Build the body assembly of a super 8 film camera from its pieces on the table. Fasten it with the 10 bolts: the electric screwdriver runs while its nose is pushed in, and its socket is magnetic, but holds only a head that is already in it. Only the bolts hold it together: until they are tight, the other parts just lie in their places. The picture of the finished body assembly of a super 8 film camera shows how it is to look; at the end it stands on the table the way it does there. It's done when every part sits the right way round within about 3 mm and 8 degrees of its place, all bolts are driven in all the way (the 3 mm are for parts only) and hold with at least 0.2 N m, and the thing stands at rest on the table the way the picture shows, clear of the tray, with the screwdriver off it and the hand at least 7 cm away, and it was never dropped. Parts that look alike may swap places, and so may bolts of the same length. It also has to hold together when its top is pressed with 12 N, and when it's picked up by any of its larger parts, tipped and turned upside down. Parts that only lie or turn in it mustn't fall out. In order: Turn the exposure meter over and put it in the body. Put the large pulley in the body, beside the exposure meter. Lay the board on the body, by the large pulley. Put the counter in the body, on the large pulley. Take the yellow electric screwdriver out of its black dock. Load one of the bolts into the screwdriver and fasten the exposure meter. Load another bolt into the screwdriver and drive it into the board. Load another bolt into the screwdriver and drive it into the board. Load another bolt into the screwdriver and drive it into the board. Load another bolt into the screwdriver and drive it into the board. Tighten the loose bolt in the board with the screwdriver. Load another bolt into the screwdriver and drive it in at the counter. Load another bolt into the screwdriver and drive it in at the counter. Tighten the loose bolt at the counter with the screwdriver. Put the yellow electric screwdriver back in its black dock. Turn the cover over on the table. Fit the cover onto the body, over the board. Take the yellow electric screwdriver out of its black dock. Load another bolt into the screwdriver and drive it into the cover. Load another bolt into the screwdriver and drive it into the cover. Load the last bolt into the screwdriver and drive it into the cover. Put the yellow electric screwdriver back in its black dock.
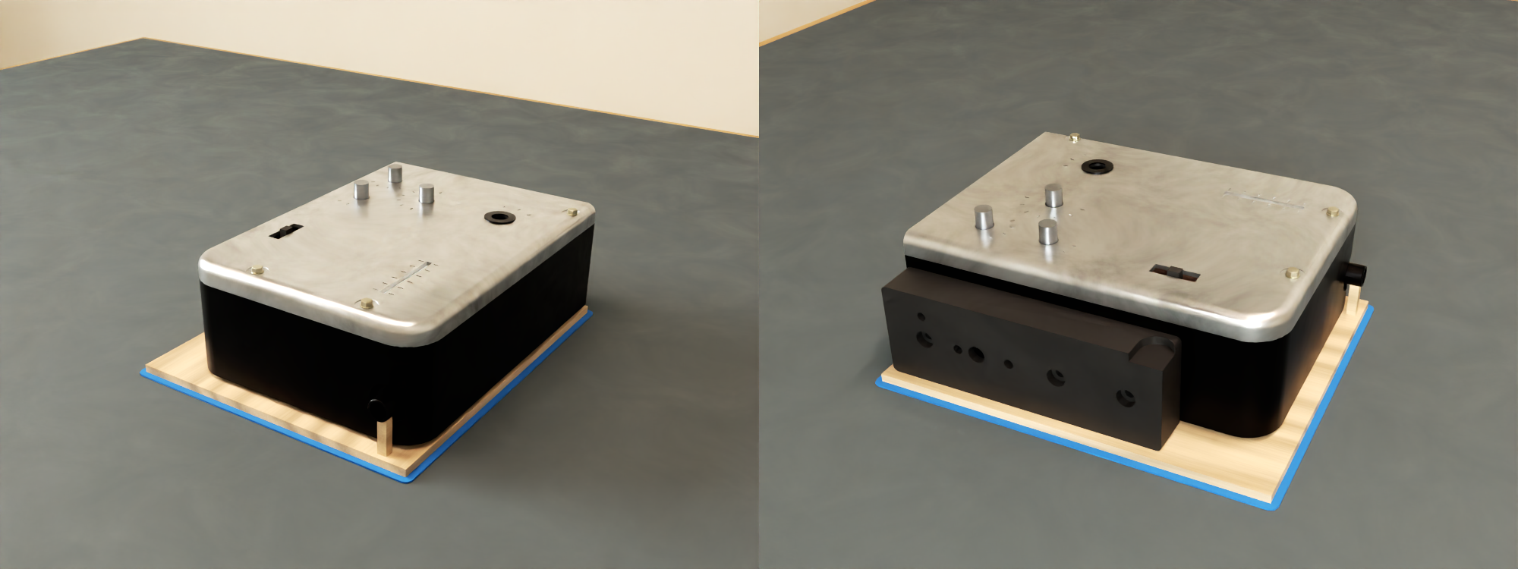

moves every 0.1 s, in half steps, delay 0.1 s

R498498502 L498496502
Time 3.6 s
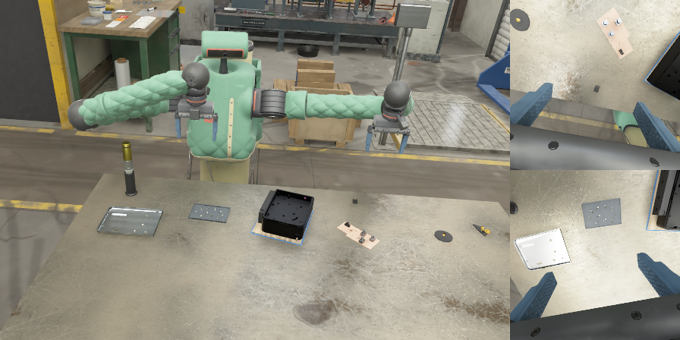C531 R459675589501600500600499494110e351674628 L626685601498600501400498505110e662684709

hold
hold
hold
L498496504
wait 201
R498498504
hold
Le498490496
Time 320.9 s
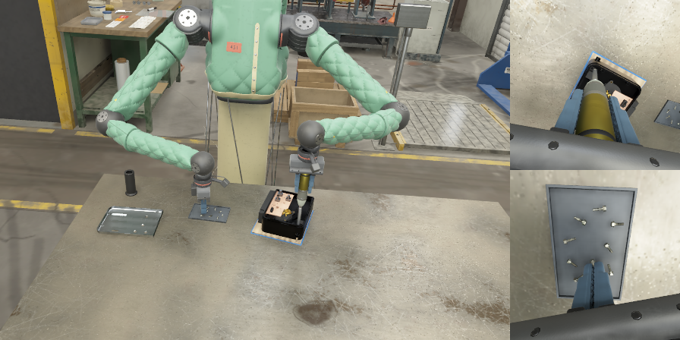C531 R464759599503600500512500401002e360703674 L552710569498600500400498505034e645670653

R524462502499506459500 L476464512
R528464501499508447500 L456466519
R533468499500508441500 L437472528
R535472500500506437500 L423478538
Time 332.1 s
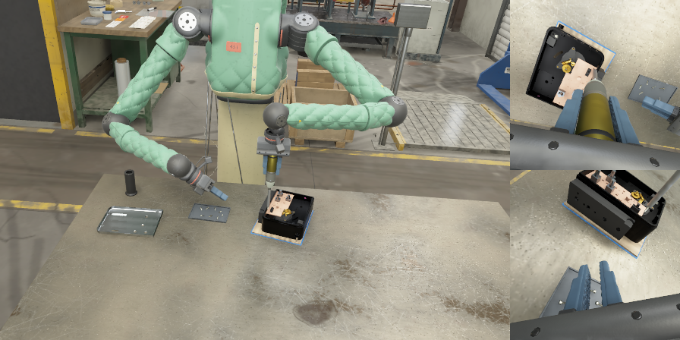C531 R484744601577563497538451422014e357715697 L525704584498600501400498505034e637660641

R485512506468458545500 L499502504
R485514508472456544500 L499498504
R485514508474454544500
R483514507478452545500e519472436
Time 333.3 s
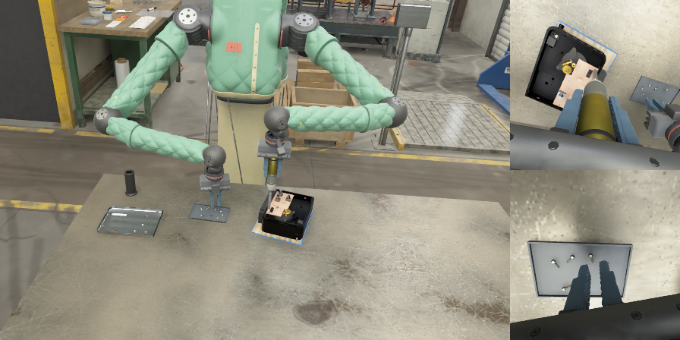C531 R475755605503600500599497514014e362695664 L526706584498600501400498505034e637661641

hold
hold
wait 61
R500498502500500500496
R500502502 L498496502
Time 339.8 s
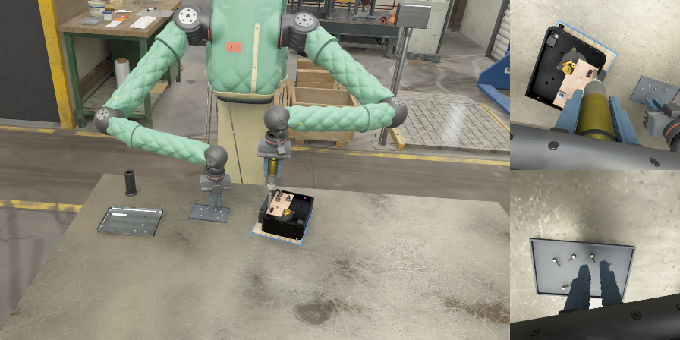C531 R475755604501600500599499516014e362695663 L526706584498600501400498505034e637661641

R500504502500498500495 L499500504
R500510502 L499502504
R500516502498496500500 L499504504
R500516502498496500500 L499504504
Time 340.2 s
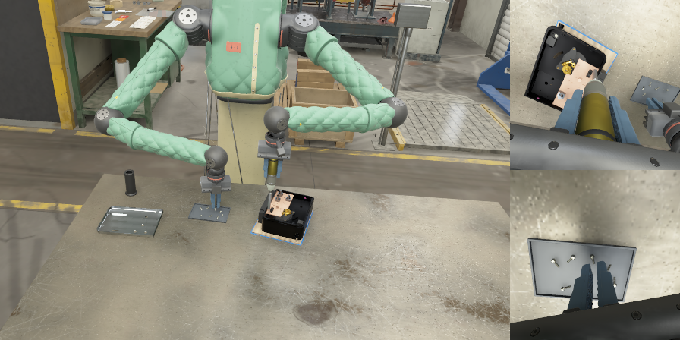C531 R475757604501600500599499517008e363695663 L526707584498600501400498505034e637662642

R498514502500496500500 L497504504
R498508500 L498502502
R498506500 L498506502
R498504502 L498508502
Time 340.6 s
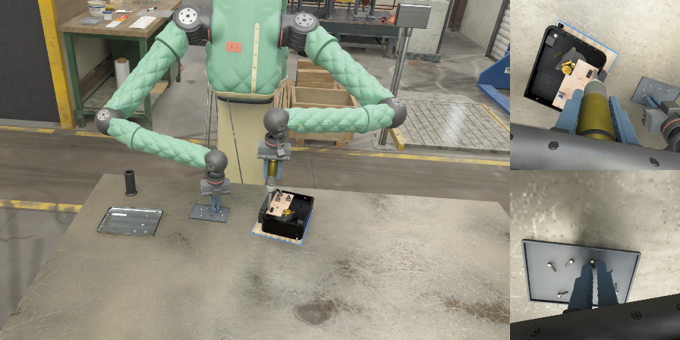C531 R475760604501600500598499520008e363696664 L526708584499600501400498505034e637662642

R500502502 L498508502
R500500502
hold
hold
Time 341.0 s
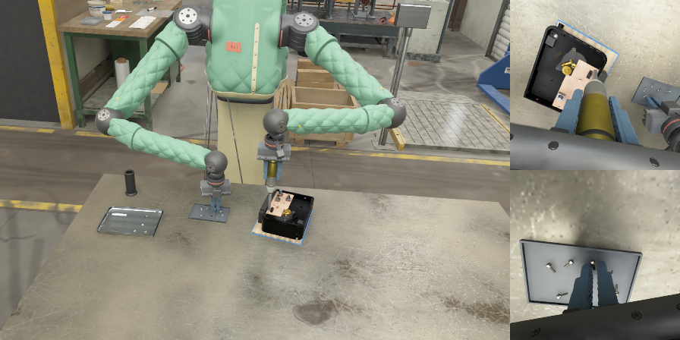C531 R475761604501600500598499520008e363696664 L526708584499600501400499505034e636662641

R500500502500500500492
hold
hold
hold
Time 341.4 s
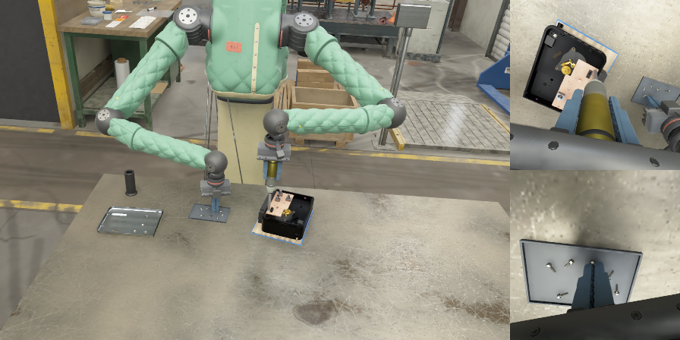C531 R475761604501600500598499520002e363696664 L526708584499600501400499505034e636662642

hold
hold
hold
L500504502498500500500
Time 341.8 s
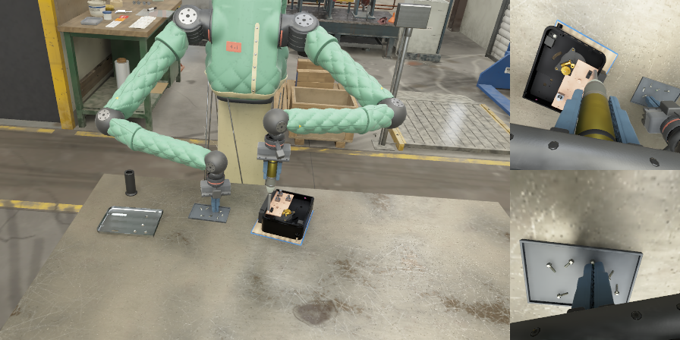C531 R475761604501600500598499520002e363696664 L526708584498600501400498505034e637663642

hold
hold
L499498504
L499502504
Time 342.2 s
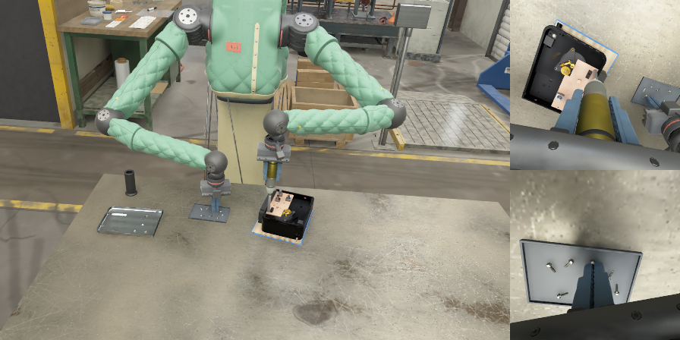C531 R475761604501600500598499520002e363696664 L526709584498600501400498506034e637663642

L499504504
hold
L500504502
hold
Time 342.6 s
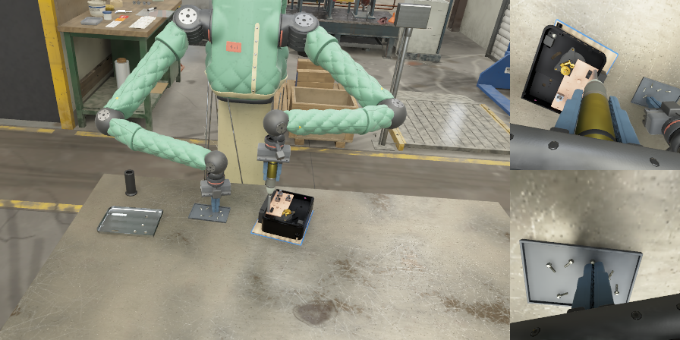C531 R475761604501600500598499520002e363696664 L526710584498600500400498505034e637663642

L500504502
hold
L500504502
L500506502
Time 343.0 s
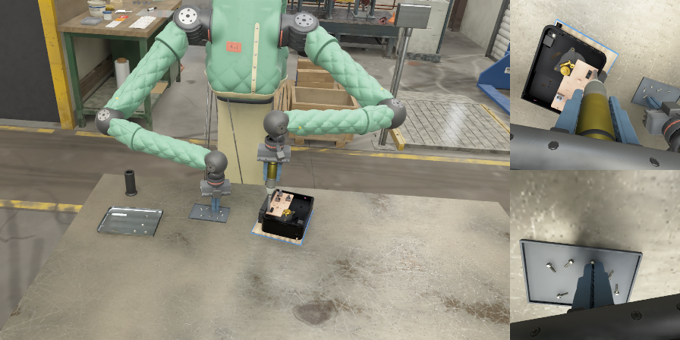C531 R475761604501600500598499520002e363696664 L526710584498600500400498505034e637663642

hold
hold
hold
hold
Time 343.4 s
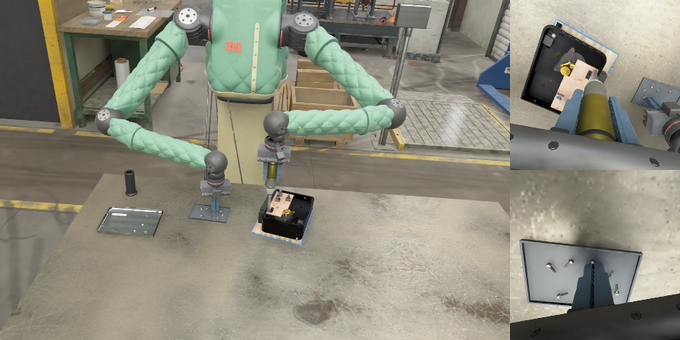C531 R475761604501600500598499520002e363696664 L526710584498600501400498505034e637663642

hold
hold
L499504504
hold
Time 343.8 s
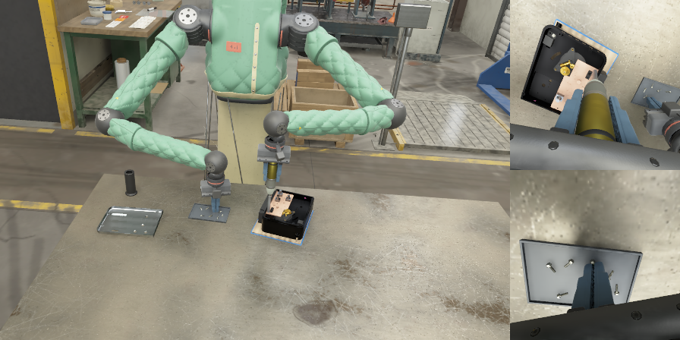C531 R475761604501600500598499520002e363696664 L526710584498600501400498505034e637663642

L500504502
L500502502e475564514
L500498502
L497498504
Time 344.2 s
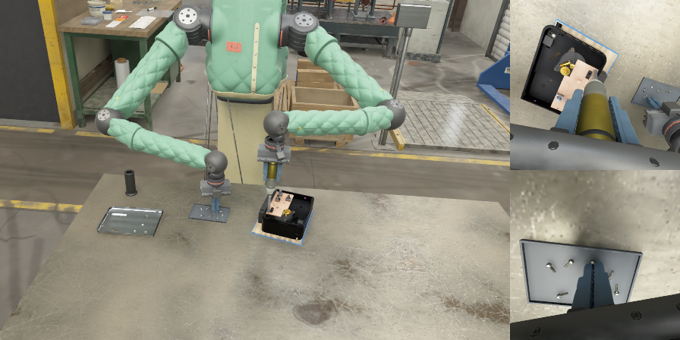C531 R475761604501600500598499520002e363696664 L526710584498600501400498506034e636668644

L498492502
L498496502
L500496502
hold
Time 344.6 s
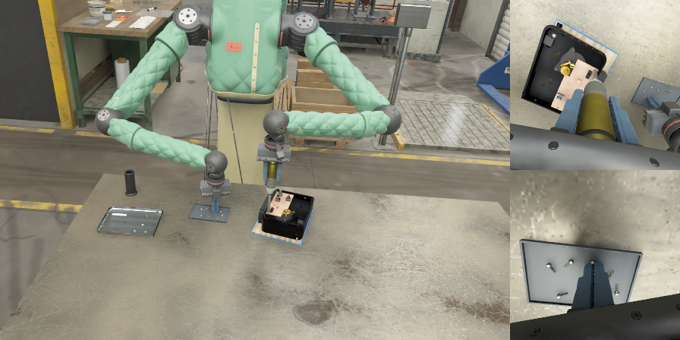C531 R475761604501600500598499520002e363696664 L526710584498600500400498505034e635671644

hold
hold
hold
hold
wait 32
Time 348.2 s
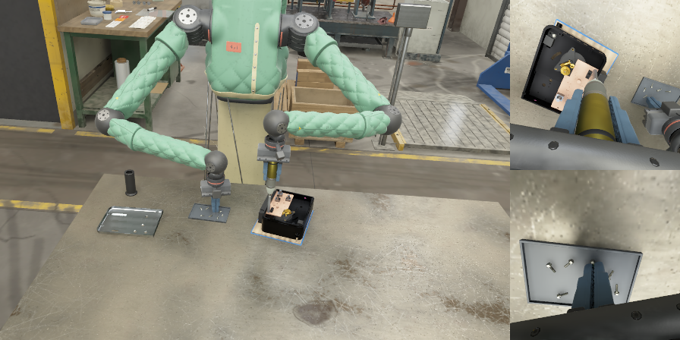C531 R475761604501600500598499520002e363696664 L526710584498600500400498506034e635671644

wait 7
R500498502
R500494502500502498500 L498492502
R500486502501504496500e503506505 L498488502
R502476502500512490500 L495478503
R506468503501524482500 L488466508
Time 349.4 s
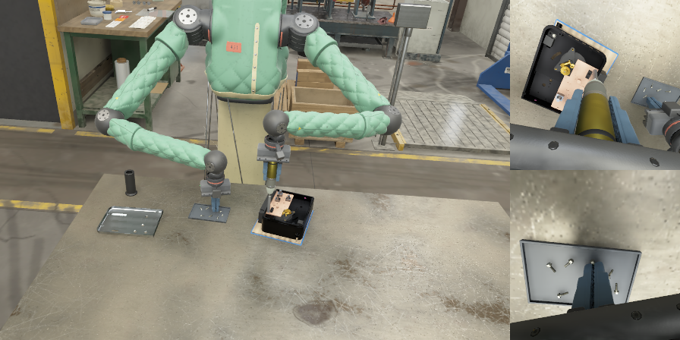C531 R475760604502600500598498518002e363697665 L526710584498600501400498506034e635671644

R510464500505538470500 L473462516
R513464496509546461500 L457462525
R513470494511552457500 L434468532e458484459
R515476496513554456500 L417476537e448474449
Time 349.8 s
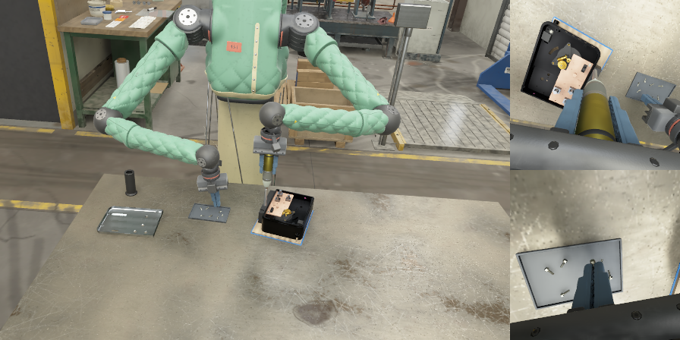C531 R477753604522598501597478493002e358699672 L521703587498600500400498506034e631669641

R515482496518554454500 L413480538
R515482496524554451500 L414484538e437484455
R514482498528550452500 L428488533e448472457
R515482496532546453500 L445488525
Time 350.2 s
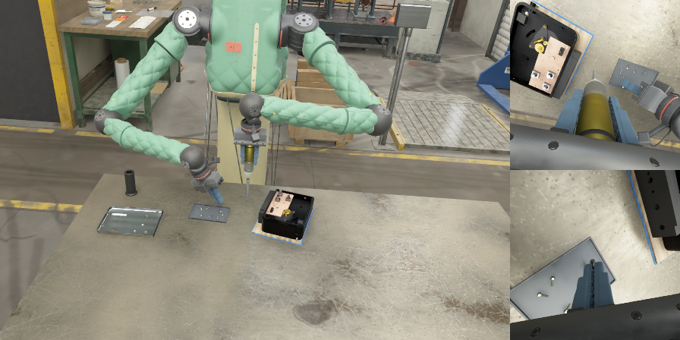C531 R480749602552585499575454453002e355707685 L503700594499600500400499505034e621666632

R515482496536542453500 L466494521
R515480496541540452500 L482496513
R514482498542538452500e532548554 L495496507
R514482498544534453500
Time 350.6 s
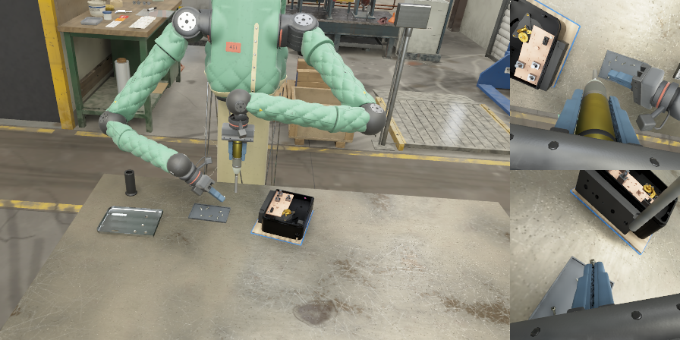C531 R482745601578563498537451421002e356714697 L494699598499600500400499506034e614664627

R512480498549528451500 L502496502
R513480496551522452500
R517482495546518455500
R521482495541514462500
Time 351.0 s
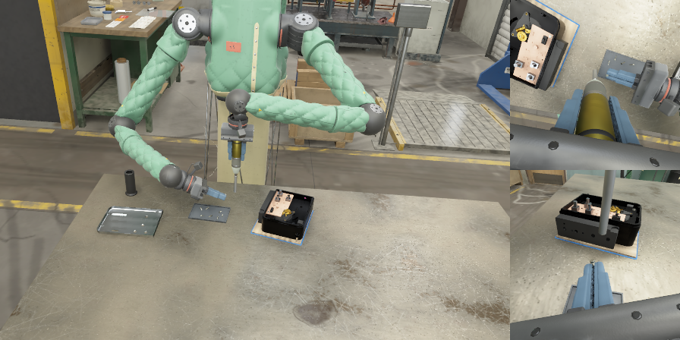C531 R484742600594533497505477403002e363724708 L494699599499600500400499506034e614664627

R524486500531510473500
R524488500519504483500
R522494502510502491500
R516494501
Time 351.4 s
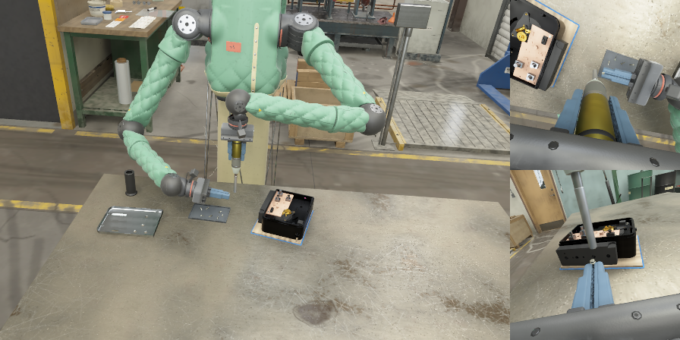C531 R488739599599513495495500400002e370730712 L494699599499600500400499506034e614664627

R508496501
hold
R502498502
hold
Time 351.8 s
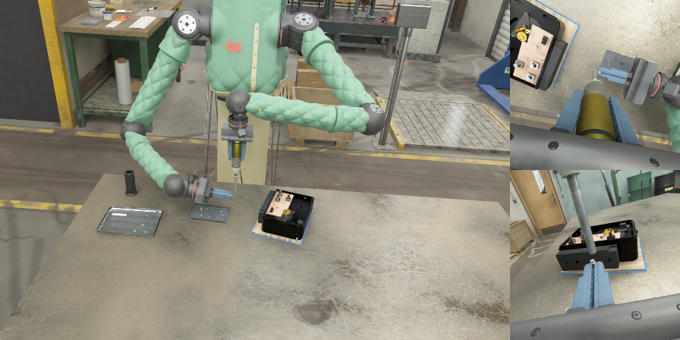C531 R490739599599512495494501400002e372730711 L494699598499600500400499506034e614664627

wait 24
R502498502
R506498501
R512498500
R514498498
R514496498
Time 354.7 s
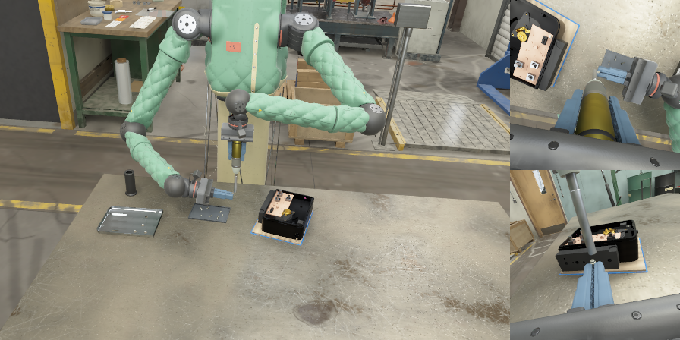C531 R492739599599512495494501400002e373731711 L494699599499600500400499506034e614664627

R510494500
R506492501
R504492503
R502490502
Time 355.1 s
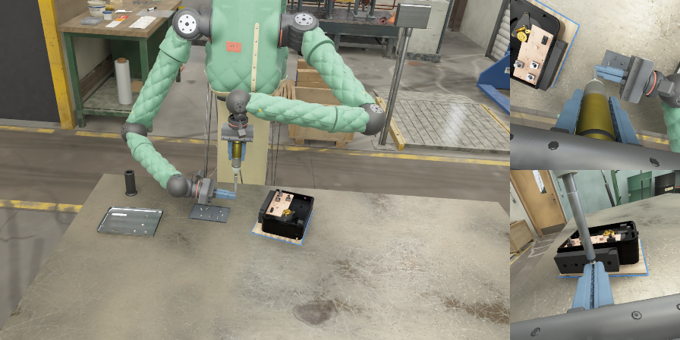C531 R494739598599512495494501400002e374731710 L494699598498600500400498506034e614664627

R500488502
R500486502
R502484502
R500484502
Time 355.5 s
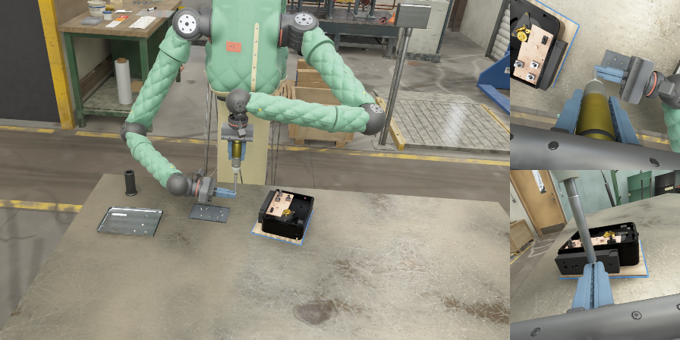C531 R494737598599513495494501400002e373730709 L494698599498600501400498506034e614663627

R500484502
R500486502
hold
hold
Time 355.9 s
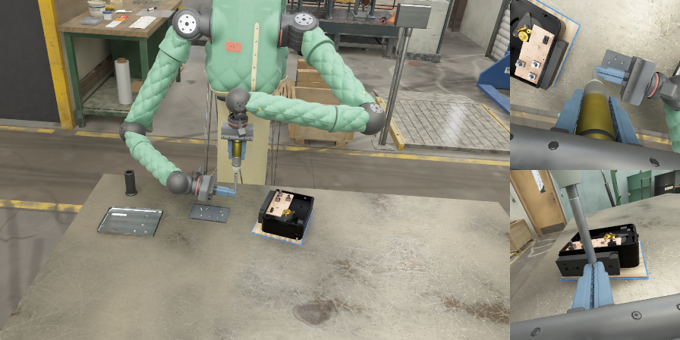C531 R493736598599513494494501400002e372730709 L494698598499600501400499505034e614663627

hold
hold
hold
hold
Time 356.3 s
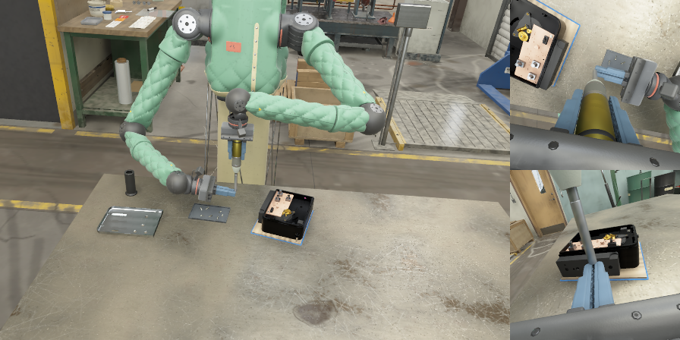C531 R493736598599513494494501400002e372730709 L494698598499600501400499505034e614663627

hold
hold
hold
hold
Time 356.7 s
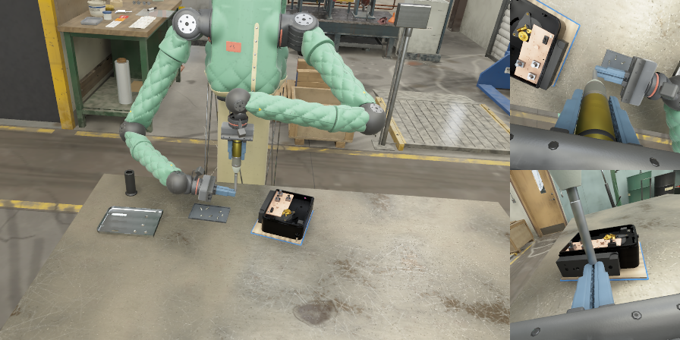C531 R493736598599513494494501400002e372730709 L494698598499600501400499505034e614663627

R502494502500500498514
R502494502500500498512
hold
hold
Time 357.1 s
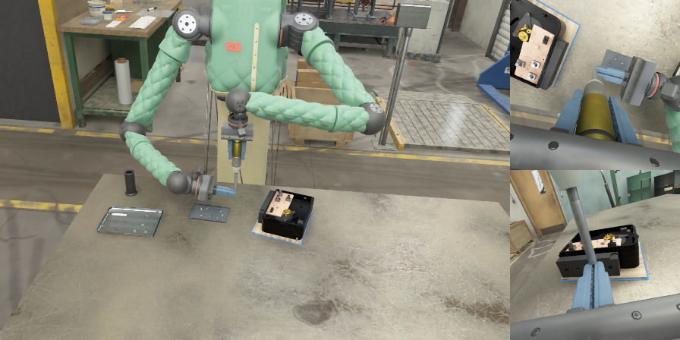C531 R494736598599513494494502400005e372730709 L494698598499600501400499505034e614663627

hold
hold
hold
hold
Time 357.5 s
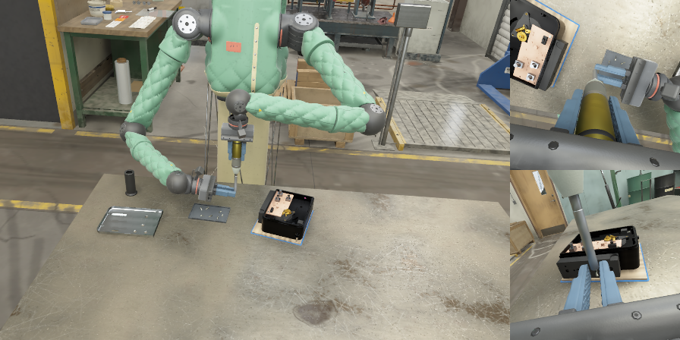C531 R494735598599512494494502400014e372730709 L494699599498600500400498506034e614664627

hold
hold
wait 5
R500498502 L504494503
R493498503 L508492503
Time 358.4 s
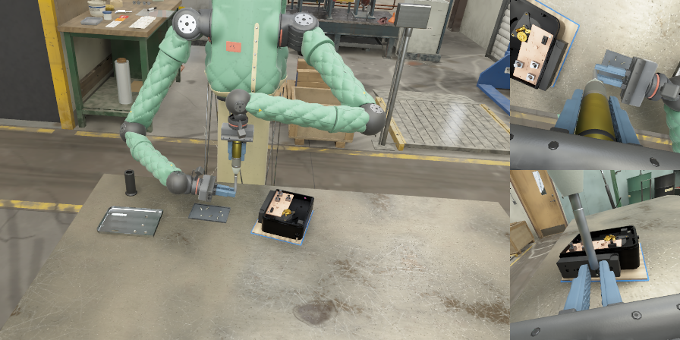C531 R494735598599512494494502400014e372730709 L494699598499600500400498506034e614664627

R487500504502500502500 L517490507
R481502505509502506500 L535490510
R479506505518504511500 L554490515e547490522
R481510505531508521500 L569490522
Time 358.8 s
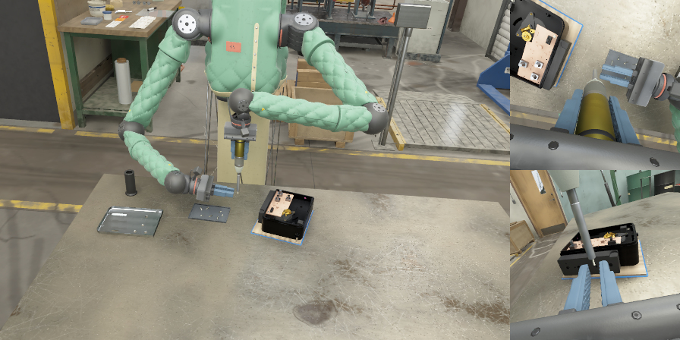C531 R491736599599514494494505400014e370729710 L498698599499600500400499506034e618663629

R485512506544512530500 L583490528
R489516504553518535500e452448449 L590496531
R493518505557522538500 L596498534
R495520507558528540500 L600500535
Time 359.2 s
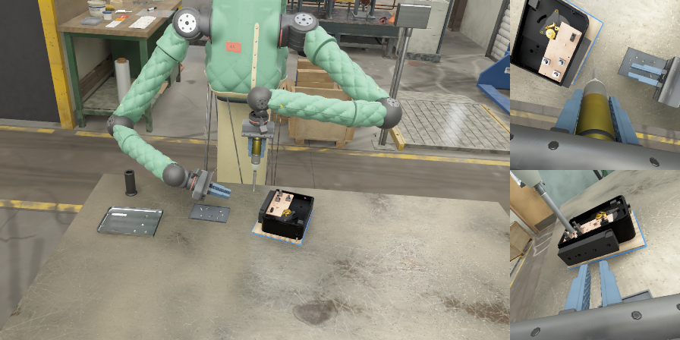C531 R488739599594534494482531407014e359720704 L514697604498600500400498506034e633661638

R492520509556532540500 L600500533e584476569
R493520507554536539500e500472449 L594502532
R491518505550538541500 L584506530
R491518507548542540500 L567514525
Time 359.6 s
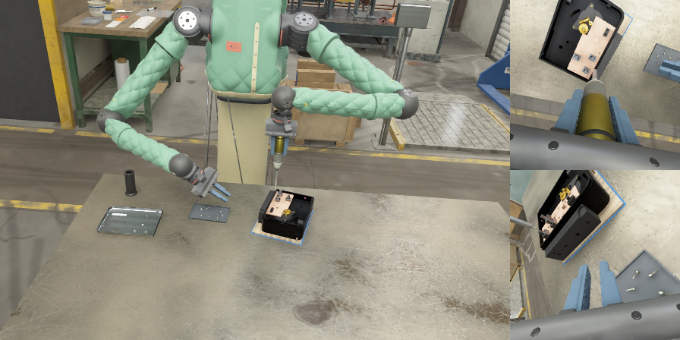C531 R486744601578562494451556433014e354710694 L535698611498600500400498506034e652656653

R489516506544546542500 L548518518
R489518506540550541500 L530522513
R489516506534554540500 L516522511
R488516508530556541500 L505516507
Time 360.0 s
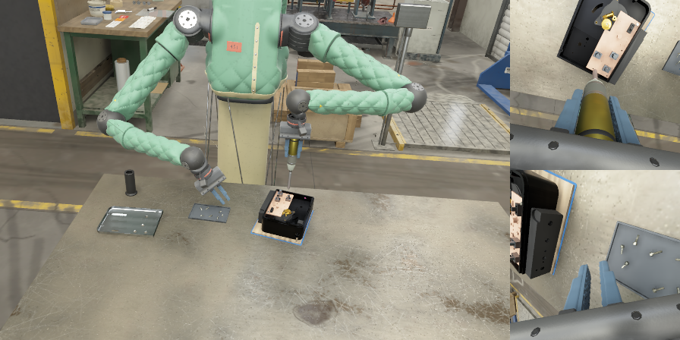C531 R484748602554584496419552473014e357708685 L546703615498600500400498505034e661654664

R488514508527558543500 L499506504
R488514508523558542500
R488514508518556539500
R488514508512552535500
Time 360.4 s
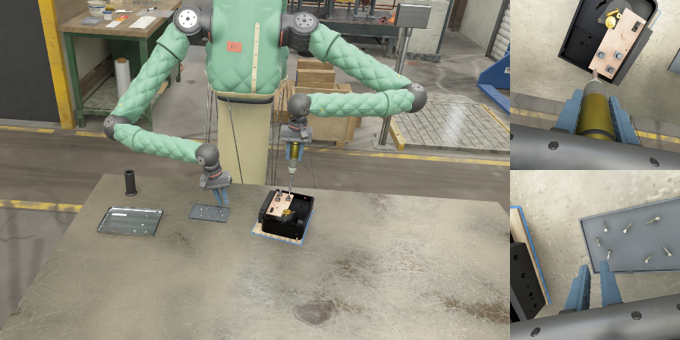C531 R482752603525597498405525519014e366710678 L547706616498600500400498505034e662655665

R490512509509544530500
R493508507504530523500
R495504505504520515500
hold
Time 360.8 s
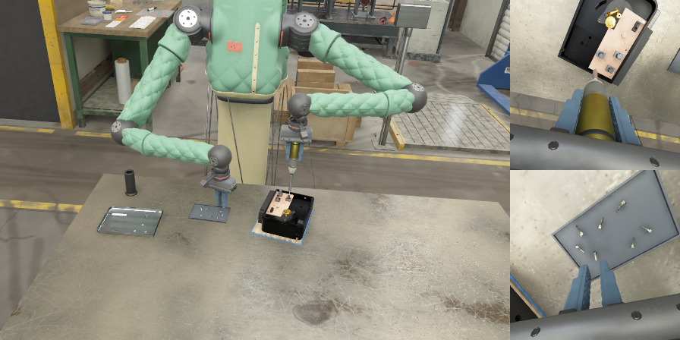C531 R480755604503600500413503550014e374713674 L547706616498600500400498505034e662655665

R497498504500502502500
hold
R500498502
hold
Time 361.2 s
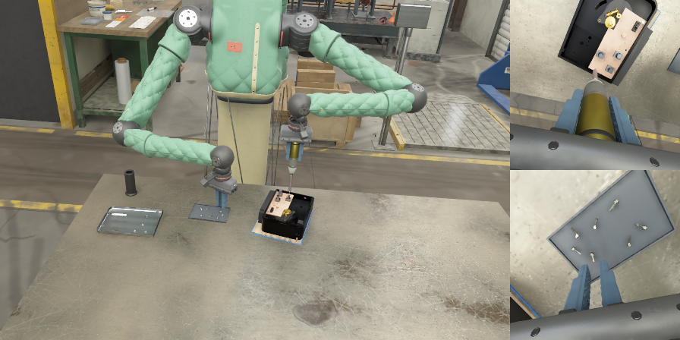C531 R480755605500600501415500553014e375713674 L547706616498600500400498505034e662655665

hold
hold
hold
hold
hold
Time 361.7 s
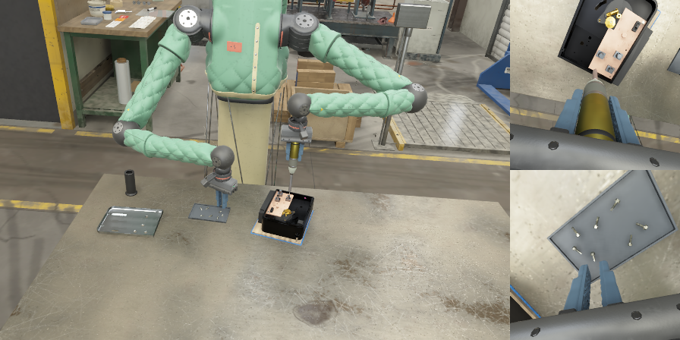C531 R480755605500600501415500553014e375713674 L547706616498600500400498505034e662655665

hold
hold
hold
hold
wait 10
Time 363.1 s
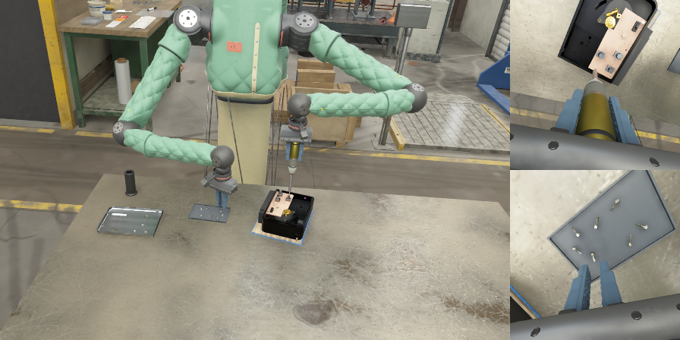C531 R480755605500600501415500553014e375713674 L547706616498600500400498505034e662655665

hold
hold
hold
hold
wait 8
